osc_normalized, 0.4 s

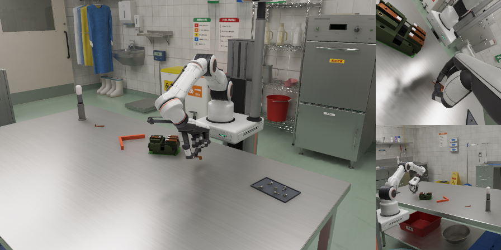R 590 249 34, -5 24 -97, -98 -20 0, 0, tips 25 51 155, 26 80 157, 9 64 89, -14 61 79, -31 60 72. Base. Camera 1531 1021 598, -71 -62 -33, -65 76 -1

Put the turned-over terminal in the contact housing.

[0.024, -0.015, 0.054, 0.067, -0.036, 0.061, 1.00, -0.005, -0.016, 0.007, 0.000, 0.014, 0.006, 0.000, -0.008, 0.029, -0.001, -0.010, 0.026, 0.004, -0.010, 0.016, 0.000, 0.000, 0.000]
